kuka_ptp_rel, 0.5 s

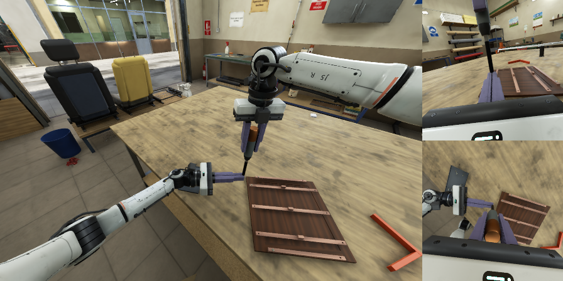R joints 104 10 -95 67 -76 94 42, 533 -40 1019, 0 0 -100, 25 -97 0, 30. L joints 30 24 -46 70 -43 47 -104, 529 -32 861, 25 -97 -1, -97 -25 0, 1. Torso joints 356. Base. Camera 155 17 1337, 77 15 -62, 20 -98 0

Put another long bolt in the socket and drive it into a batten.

R: GRIP(0.3)
L: PTP_REL {A1 -0.03, A2 0.04, A3 0.03, A4 0.00, A5 0.02, A6 0.05, A7 -0.03}
L: GRIP(15.8)
